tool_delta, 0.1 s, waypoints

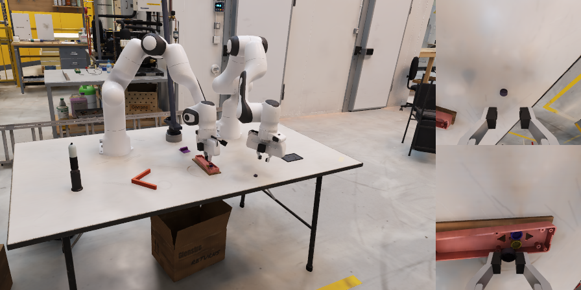R -16 690 1555, 5 99 -11, 47 -12 -87, 18. L 259 655 1502, -5 100 -2, 81 3 -58, 30. Camera 746, 2 37 93, 100 -5 0

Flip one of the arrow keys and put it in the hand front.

R500499500500500500482 L506508507497505504500
